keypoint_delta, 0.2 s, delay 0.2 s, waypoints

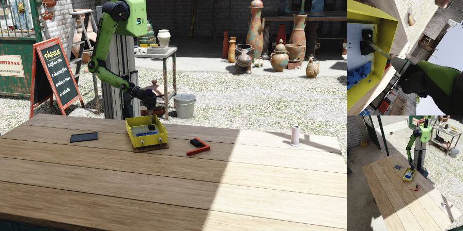R -137 644 1789, 23 14 -96, 95 16 25, 0, tips 37 65 102, 20 36 71, 5 34 70, -9 30 66. Base. Camera 1590, -1 37 93, 100 3 0

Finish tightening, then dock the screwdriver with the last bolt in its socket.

R501499500501500501501500501t497505498i502509482m499508486r499512484 B500500499
